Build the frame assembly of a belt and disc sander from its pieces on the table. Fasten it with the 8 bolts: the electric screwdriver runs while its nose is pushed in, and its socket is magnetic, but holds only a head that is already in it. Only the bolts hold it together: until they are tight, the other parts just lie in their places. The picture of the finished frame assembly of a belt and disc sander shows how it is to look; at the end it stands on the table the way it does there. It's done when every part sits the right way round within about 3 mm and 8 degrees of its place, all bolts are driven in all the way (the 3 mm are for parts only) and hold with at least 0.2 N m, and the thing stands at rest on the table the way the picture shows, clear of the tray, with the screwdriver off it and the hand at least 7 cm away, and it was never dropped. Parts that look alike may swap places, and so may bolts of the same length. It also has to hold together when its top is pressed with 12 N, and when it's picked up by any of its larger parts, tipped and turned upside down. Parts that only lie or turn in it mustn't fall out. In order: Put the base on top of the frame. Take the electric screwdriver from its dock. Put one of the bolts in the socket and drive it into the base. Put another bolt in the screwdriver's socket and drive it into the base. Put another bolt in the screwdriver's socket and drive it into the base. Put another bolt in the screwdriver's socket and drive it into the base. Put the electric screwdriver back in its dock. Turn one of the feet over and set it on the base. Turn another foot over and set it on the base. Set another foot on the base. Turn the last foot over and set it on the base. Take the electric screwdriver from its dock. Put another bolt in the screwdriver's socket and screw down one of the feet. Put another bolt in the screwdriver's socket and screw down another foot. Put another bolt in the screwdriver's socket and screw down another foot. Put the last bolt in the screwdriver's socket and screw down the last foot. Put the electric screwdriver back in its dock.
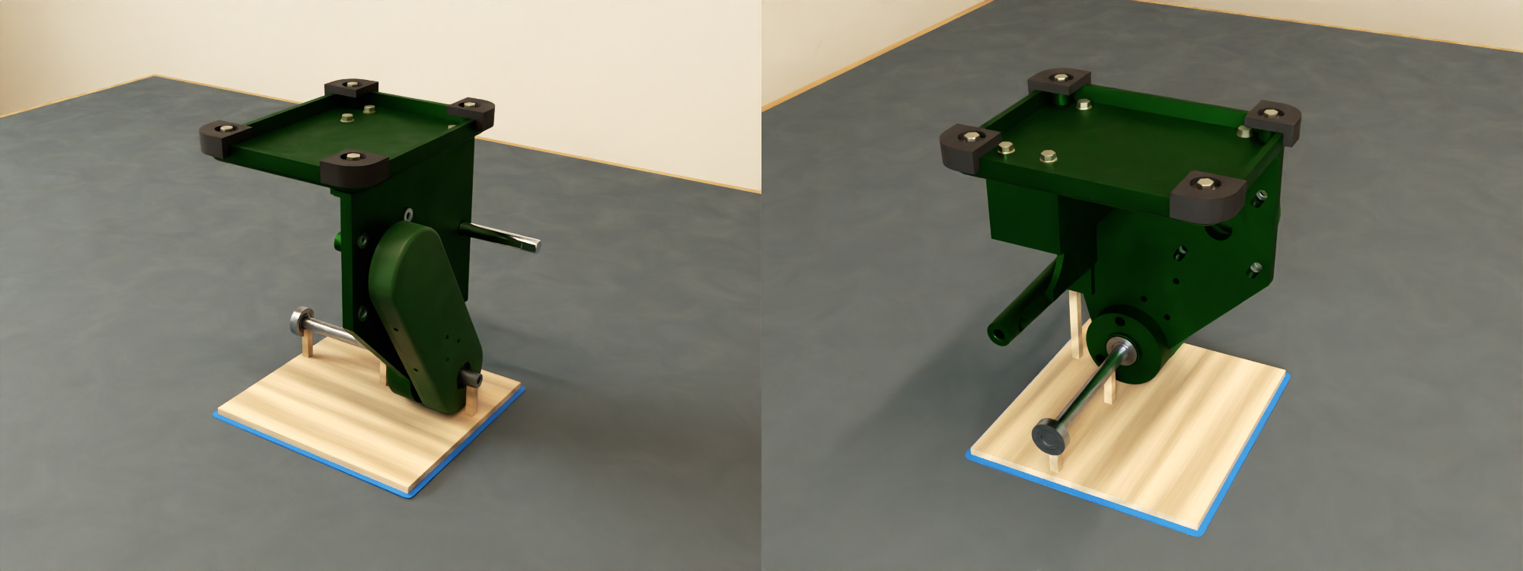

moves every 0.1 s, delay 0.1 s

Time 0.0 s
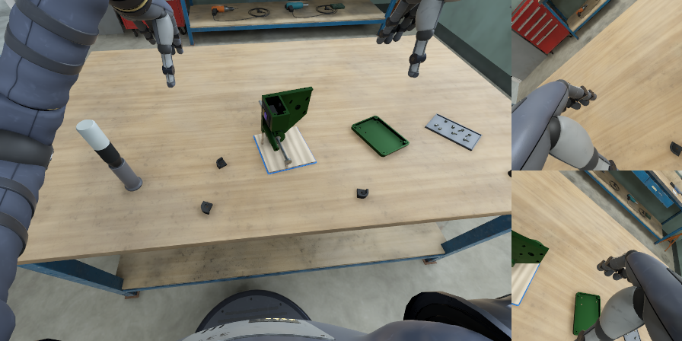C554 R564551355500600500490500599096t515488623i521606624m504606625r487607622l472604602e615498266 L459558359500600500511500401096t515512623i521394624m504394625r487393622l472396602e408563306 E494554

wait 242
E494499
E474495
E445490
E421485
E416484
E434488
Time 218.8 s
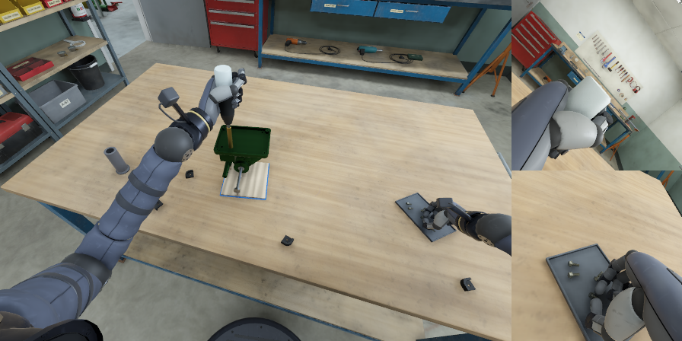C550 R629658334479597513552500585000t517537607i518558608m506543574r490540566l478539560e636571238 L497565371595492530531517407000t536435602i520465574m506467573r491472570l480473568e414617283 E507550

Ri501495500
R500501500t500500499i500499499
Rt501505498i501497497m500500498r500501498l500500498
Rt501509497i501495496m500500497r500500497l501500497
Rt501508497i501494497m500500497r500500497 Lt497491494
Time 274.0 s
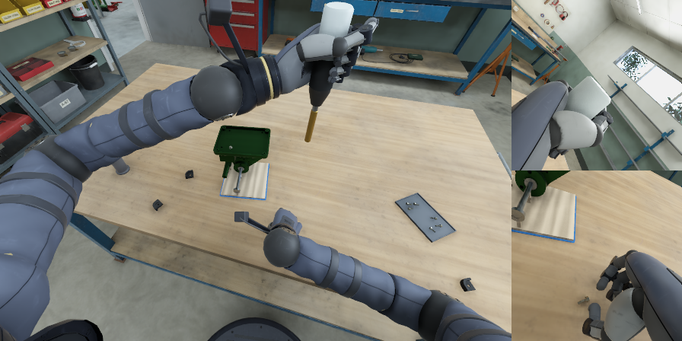C550 R511653323479597512548500587010t517530606i518565608m506544574r490540566l479539560e583620265 L539530328592491463465519408000t537435602i520465574m506467573r491472570l479472568e414572317 E507550

hold
hold
hold
hold
hold
Ll498489480
hold
hold
hold
hold
hold
hold
hold
Ll499488480
hold
Lt497490494
hold
hold
hold
hold
hold
Lt497490493
hold
hold
hold
hold
hold
Ll498489480
hold
hold
hold
hold
hold
hold
hold
Lt497491494l499488480
hold
hold
hold
hold
Lt497491495
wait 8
Ll498489480
hold
hold
hold
hold
hold
Lm499488481
hold
Ll499488480
hold
hold
Lm500488481
hold
hold
Lt497490494
hold
hold
hold
Lt497490493
hold
hold
Lm500488482
hold
Ll498489480
hold
hold
hold
hold
hold
hold
hold
Ll499488480
R500498499500498500500i500499500 L500494499
R500492498500493500500 L500479500e499477505
R500488497500488500500 L501465500
R500489496501484500500 L501460499t498491494
R500492496500482500500 L501465498
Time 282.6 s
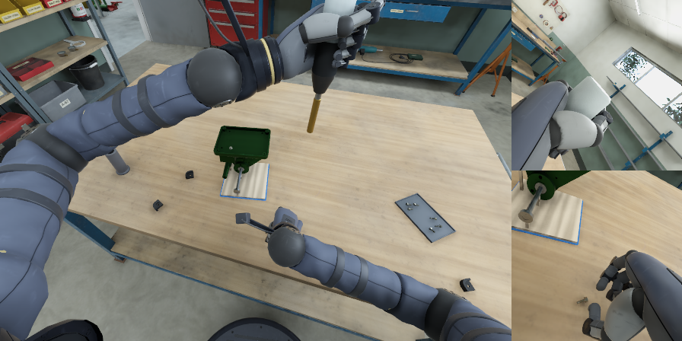C550 R511651322478597509539500592009t517530606i518564608m506544574r490540566l479539560e586619265 L539522328592491463465519408000t536435602i520465574m505467573r491472570l480472568e414565319 E507550

R500492496500481500500 L500480499
R499492496500481501500 Lt497491495
R499493496500481501500e521485506
R499492496500481500500
R500493495500481500500 L500499499
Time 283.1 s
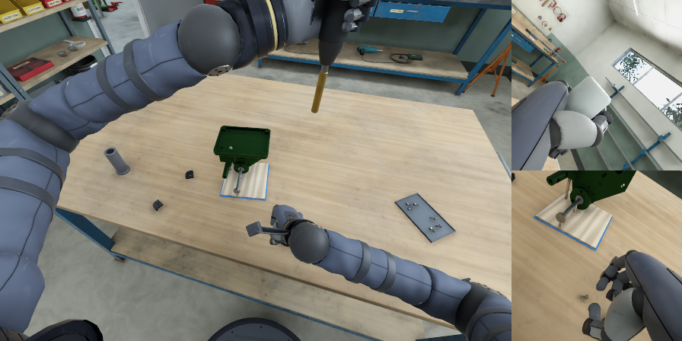C550 R511646320476597502505499600009t517530606i518564608m506544574r490540566l479539560e597611267 L539513328592491463465519408000t537435602i520465574m505467573r491472570l480472568e415557320 E507550

R499492496500481500500
R499492496499482500500
R499492496499482501500
R499493496500481501500
R499493496500481500500
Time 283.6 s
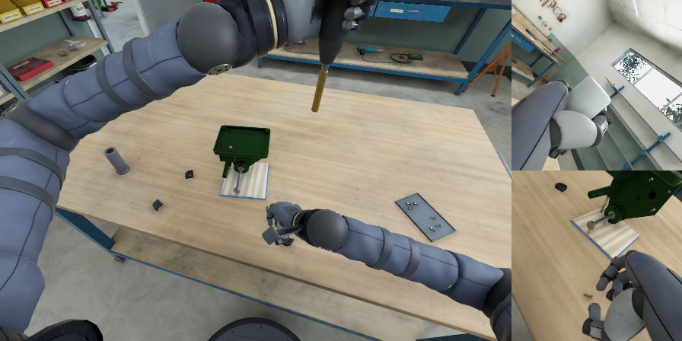C550 R510642317477597492466500594009t517530606i518564608m506544574r490540566l479539560e607601270 L539513328592491463465519408000t537435603i520465574m505467573r491472570l480472568e415557320 E507550

R499493496500481500500
R499493496500481500500
R499492496500481500500 Ll498489481
R499492496500482500500e505481511
R499492496500482500500
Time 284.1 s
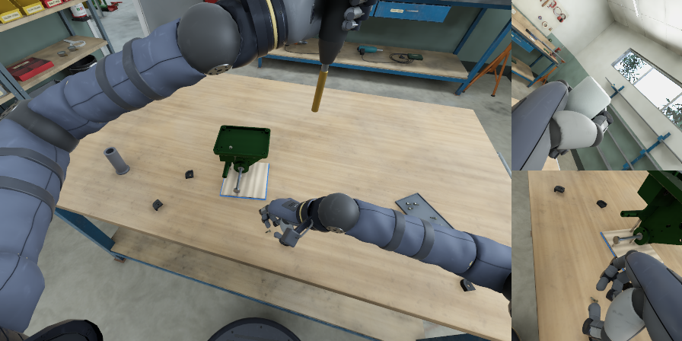C550 R510638315482597485434500575009t517530606i518564608m506544574r490540566l479539560e610592276 L539513328592491463465519408000t537435603i520465574m505467573r491472570l480472568e415557320 E507550

R498493496499481500500 Lt497490494
R498493496499481500500
R498492496500481501500
R498493496500481500500
R498494496500481500500 Lt497490493l499488480
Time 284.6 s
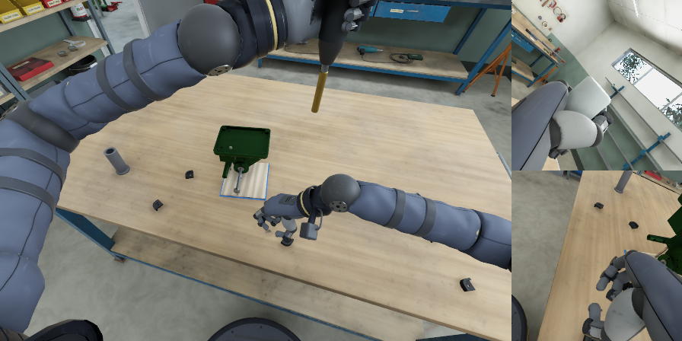C550 R509634313488597479413500550009t517530606i518564608m506544574r490540566l479539560e610586280 L539513328592491463465519408000t537435603i520465574m505467573r491472570l479472568e415557320 E507550

R498494496500481500500
R498494496500481500500
R497494497500482500500
R497495498500482500500
R497496498500481500500
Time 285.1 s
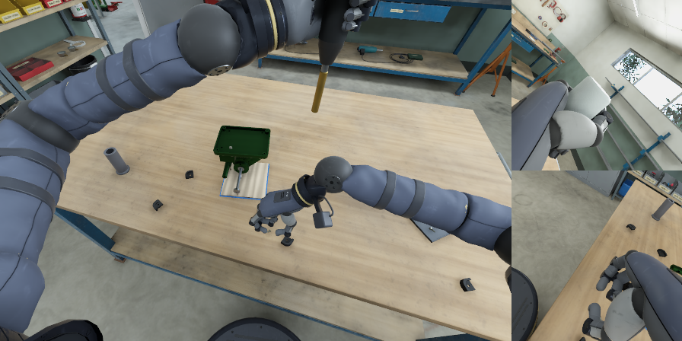C550 R508631311497597477401500513009t517530606i518564608m506544574r490540566l479539560e605583287 L539513328592491463465519408000t537435602i520465574m505467573r491472570l480472568e415557320 E507550

R496496498500481500500
R496497498500481500500
R497498498499481500500
R497500499499482500500 Ll498489480
R497501501500482499500
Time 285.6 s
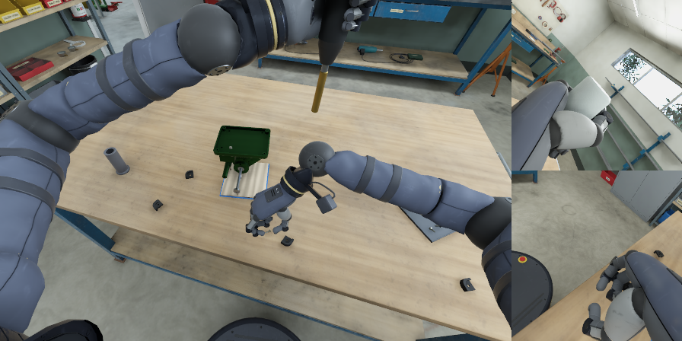C550 R507629310505597476402500480009t517530606i518564608m506544574r490540566l479539560e598583293 L539513328592491463465519408000t537435602i520465574m505467573r491472570l480472568e415557320 E507550

R498502501501481499500
R498502502500481500500e482496512
R498504502500482500500 Lt497491494
R498505503500482500500
R498506503500481500500
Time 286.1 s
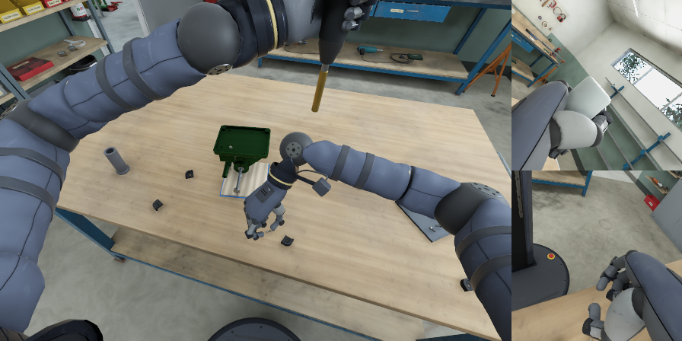C550 R506630311513597480415500447009t517530606i518564608m506544574r490540566l479539560e587582299 L539512328592491463465519408000t537435602i520465574m505467573r491472570l479472568e415557320 E507550

R498507503500481500500
R499507504500481499500 Ll499488480
R499506504500481499500 Lt497491495
R499506504500482500500
R499507503501482500500
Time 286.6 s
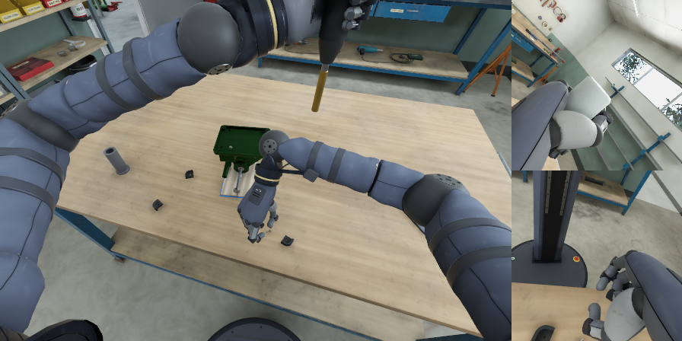C550 R506634313520597486443499418009t517530606i518564608m506544574r490540566l479539560e573582304 L539512328592491463465519408000t537435602i520465574m505467573r491472570l480472568e415557320 E507550

R500507503501481500500
R500507504500481500500e480495505
R499507504500481500500
R499506503500481500500
R499507503500482500500
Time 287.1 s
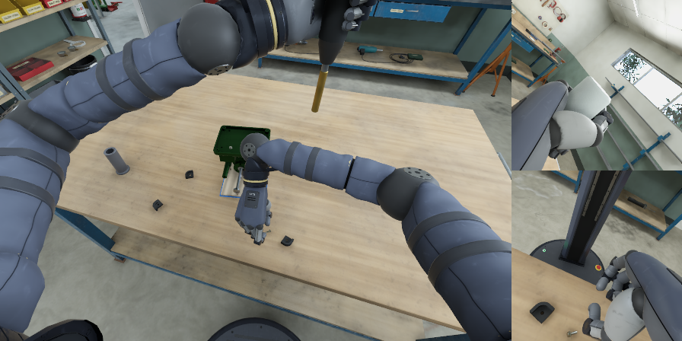C550 R505639316523597494476499403009t517530606i518564608m506544574r490540566l479539560e562581306 L539513328592491463465519408000t537435602i520465574m505467573r491472570l480472568e415557320 E507550

R500507504501482499500e482492504
R500506503501481499500
R500506503500481500500
R500507503500481500500
R500507504500481500500 Ll498489480
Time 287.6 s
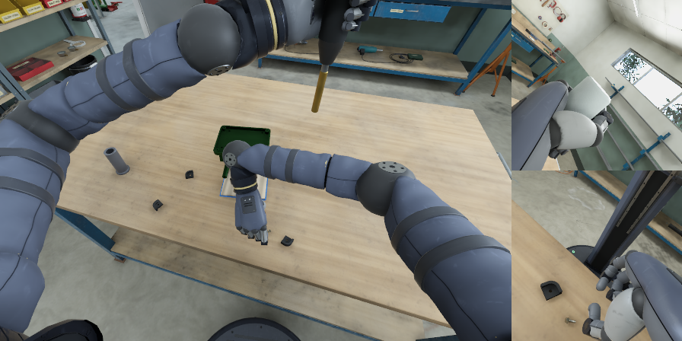C550 R506643318524597502512500401009t517530606i518564608m506544574r490540566l479539560e553579307 L539513328592491463465519408000t537435602i520465574m505467573r491472570l480472568e415557320 E507550

R500506504500482500500
R500507503500482500500
R500507503500481500500
R500508503501482500500
R500510503501485500500e494508497
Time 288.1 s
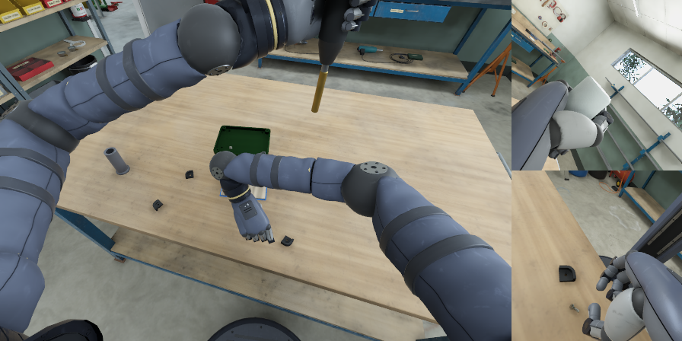C550 R505646321522597510543499410009t517530606i518564608m506544574r490540566l479539560e548578307 L539513328592491463465519408000t537435602i520465574m505467573r491472570l479472568e415557320 E507550

R500512502500489500500
R500513500 Ll499488480
R500511500
R500506499500500500500
hold
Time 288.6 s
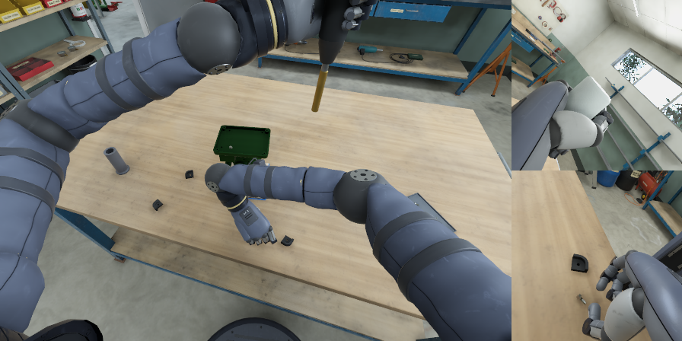C550 R505653322520597513557499418009t517530606i518564608m506544574r490540566l479539560e545582305 L539512328592491463465519408000t537435602i520465574m505467573r491472570l480472568e415557320 E507550

hold
Lt497490494
hold
hold
hold
Lt497490493
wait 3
Li501491478l498489480
hold
hold
R500500500
hold
Lt497491494
Li502491478
hold
Ll499488480
hold
hold
R500500500 Lt497491495
R501502501
R502505503500501500500
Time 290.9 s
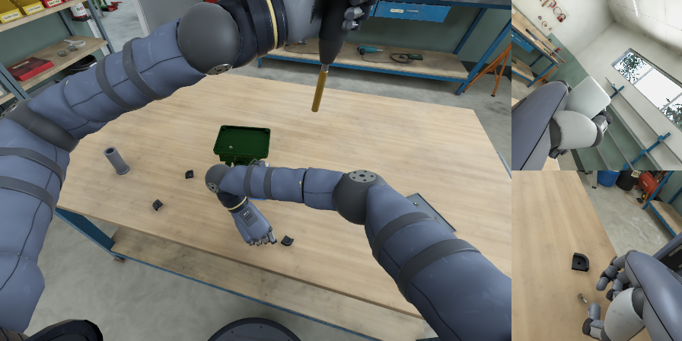C550 R505653322520597513557500418009t517530606i518564608m506544574r490540566l479539560e545582305 L539512328592491463465519408000t536435602i519465574m505467573r491472570l480472568e415557320 E507550

R503508504e499507496
R503510505500501500500
R503510503500502500500e499511495
R501508502
R501505500
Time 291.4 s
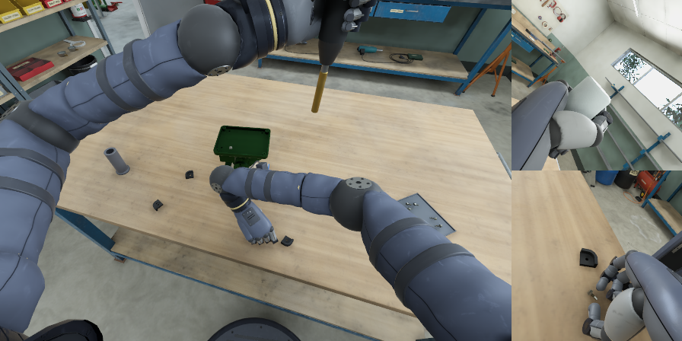C550 R507658324520597512555499417009t517530606i518564608m506544574r490540566l479539560e544587303 L539513328592491463465519408000t536435602i519465574m505467573r491472570l480472568e415557320 E507550

R500502500
hold
hold
Rt500505500i500495500
R500500499
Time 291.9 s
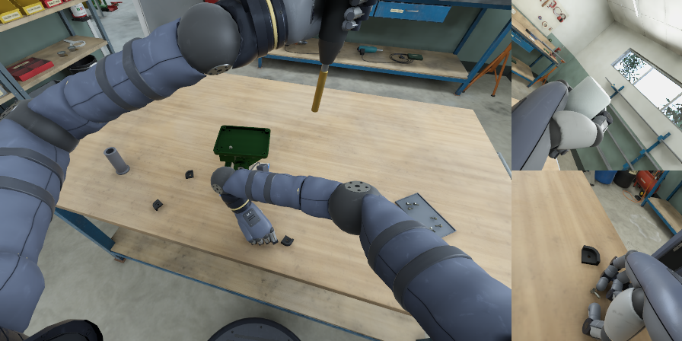C550 R507659324520597513555499417008t518530606i518563608m506544574r490540566l479539560e544587303 L539513328592491463465519408000t536435602i519465574m505467573r491472570l480472568e415557320 E507550

Ri501495500 Ll498489480
Ri501495500
Ri501495500
Rt500502500i500495500
Rt500503500i500495500
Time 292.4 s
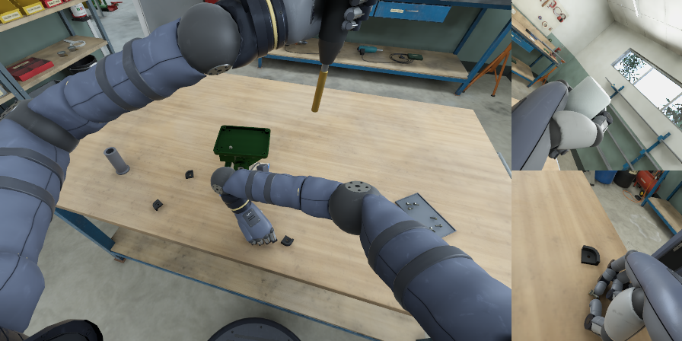C550 R507659324520597513555499417000t518535606i519555608m506544574r490540566l479539560e544587303 L539513328592491463465519408000t536435602i519465574m505467573r491472570l479472568e415557320 E507550

R500500500t500503500i500496500
Rt500503500 Lt497491494
Rt500503500 Ll499488480
Rt500500499i500498499
Rt500502498i501495497m500500499r500500498l500500499
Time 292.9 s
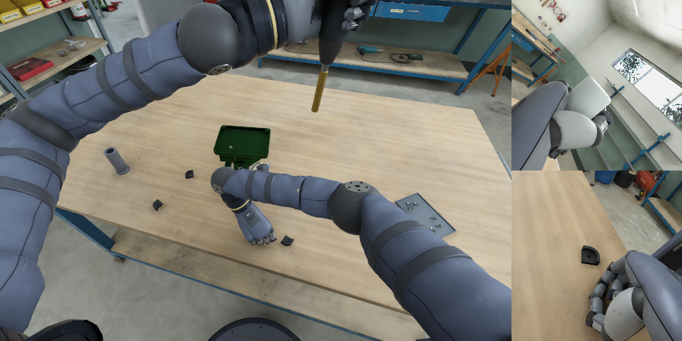C550 R507659324520597513555499417000t518538606i519552609m506544574r490540566l479539560e544587303 L539513328592491463465519408000t536435602i519465574m505467573r491472570l480472568e415557320 E507550

Rm500500497r500500497l500500497
Rt501504498i501495497
Rm500500497r500500497
R500498500t501503499i501496498m500500497r500500497l501501498
R500495500r500501498
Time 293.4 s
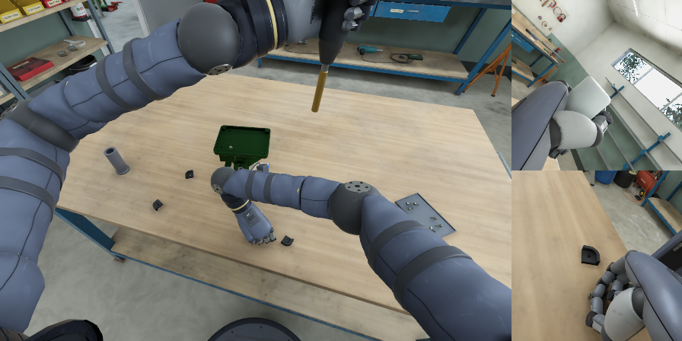C550 R507659324520597513555499417000t518538605i519551608m507544570r490540562l478539557e544587303 L539513328592491463465519408000t536435602i519465574m505467573r491472570l480472568e415557320 E507550

R500491499t500503499 Lt498491494
R500489499t500504498i501496497m500500499r500501499l500500499
R501488500t500505498i501495496m500500498
R501489500t501506498i501494496r499501498l500500498
R500494499m500501498r499501498
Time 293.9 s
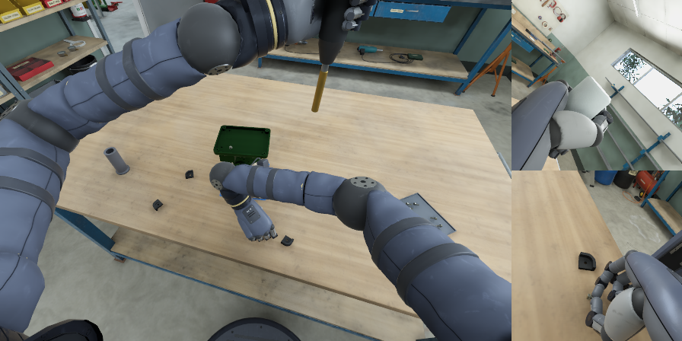C550 R507653324520597513555500417000t518538606i520551608m507544567r490542560l479540554e546585304 L539513328592491463465519408000t537435602i520465573m505467573r491472570l480472568e415557320 E507550

Rt501507497i501493495m500501498r500501498l500501498
Rm500501498r500501498 Ll498489480
Rt501508496i501492494m500500498r500501498l500501498
Rm500500498
Rr500500498 Lt497491495
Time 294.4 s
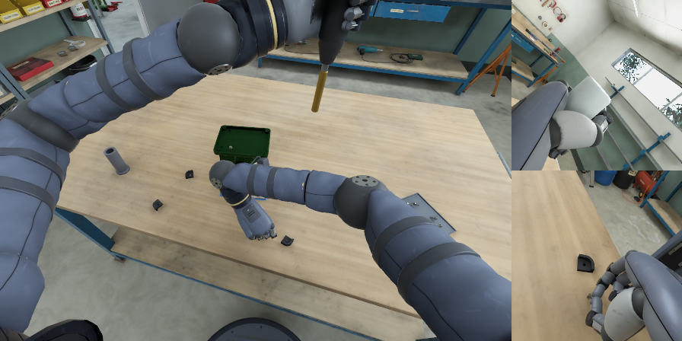C550 R507653324520597513555499417000t518538606i519551608m507545564r490543557l478541552e546585304 L539513328592491463465519408000t537435602i520465573m505467573r491472570l479472568e415557320 E507550

hold
hold
Rm500500499
Ll499488480
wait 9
Lt497490494
hold
hold
hold
Lt497490493l498489480
hold
hold
hold
hold
hold
hold
hold
Ll499488480
hold
hold
hold
hold
hold
hold
hold
Lt497491494
hold
hold
hold
Lt497491495m499488481
hold
Ll498489480
hold
hold
hold
hold
hold
Lm500488482
Ll499488480
hold
R500493499500504501500t502512494i503488491m500500501
R500485498500510501500t502514492i503486489
